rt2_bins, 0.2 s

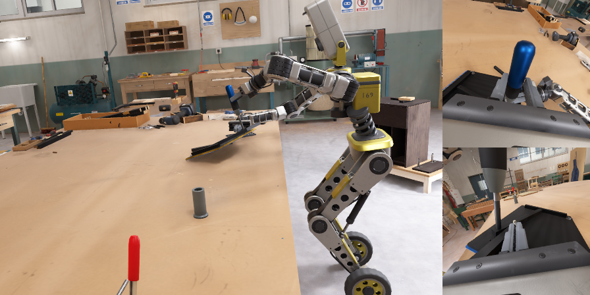R 528 -27 99, 9 100 0, 100 -9 0, 2. L 523 -24 255, 78 -37 -51, -43 -90 0, 34. Base. Camera 317 1846 521, 15 -95 -26, -99 -13 -8

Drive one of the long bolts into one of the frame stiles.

0 128 128 128 128 128 128 245 128 128 128 128 128 128 255 128 128 128
